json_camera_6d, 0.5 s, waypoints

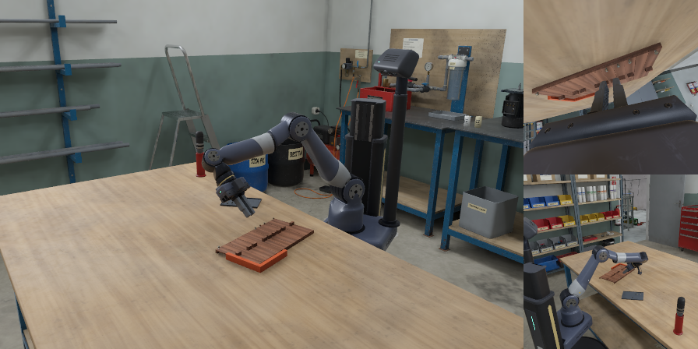R -43 129 1579, 58 80 -19, 62 -28 73, 11. Base. Camera 660, 0 -95 -30
{"arm": {"position": [-0.043, 0.129, 1.579], "rotation": [-0.531, 0.540, 0.653, 0.621, -0.276, 0.733], "gripper": 0.011}, "base": [0.000, 0.000, 0.000]}

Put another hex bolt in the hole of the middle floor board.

{"arm": {"position": [-0.078, 0.091, 1.671], "rotation": [-0.580, -0.084, 0.810, 0.767, -0.391, 0.508], "gripper": 0.011}, "base": [0.000, 0.000, 0.000]}
